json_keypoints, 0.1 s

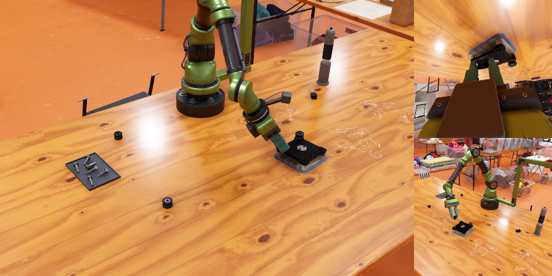R 418 -19 75, 24 53 -81, -91 41 0, 25. Camera 1199 -852 815, -68 50 -54, 59 81 1
{"arm": {"points": [389.2, -82.8, 172.9, 439.1, -28.7, 75.5, 397.8, -9.8, 75.4]}}

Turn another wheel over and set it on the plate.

{"arm": {"points": [373.9, -84.5, 162.9, 416.0, -11.2, 77.2, 397.7, -3.2, 77.3]}}
